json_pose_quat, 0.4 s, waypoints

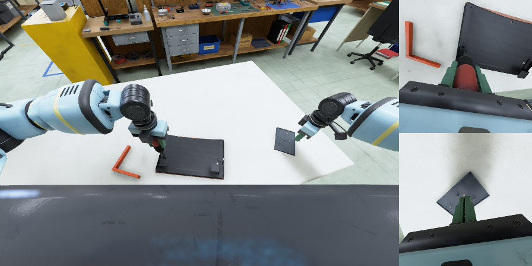R 474 -455 843, 0 0 -100, -64 77 0, 2. L 403 162 916, -2 0 -100, -11 -99 0, 36. Base. Head 0 56. Camera 151 0 1365, 56 0 -83, 0 -100 0
{"right": {"position": [0.474, -0.455, 0.843], "rotation": [0.001, -0.341, 0.940, -0.002], "gripper": 0.002}, "left": {"position": [0.403, 0.162, 0.916], "rotation": [0.000, -0.998, 0.058, 0.010], "gripper": 0.036}, "base": [0.000, 0.000, 0.000], "head": [-0.001, 0.978]}

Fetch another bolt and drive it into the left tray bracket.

{"right": {"position": [0.477, -0.444, 0.843], "rotation": [0.003, -0.380, 0.925, -0.005], "gripper": 0.000}, "left": {"position": [0.403, 0.162, 0.913], "rotation": [-0.002, -0.998, 0.058, 0.009], "gripper": 0.000}}
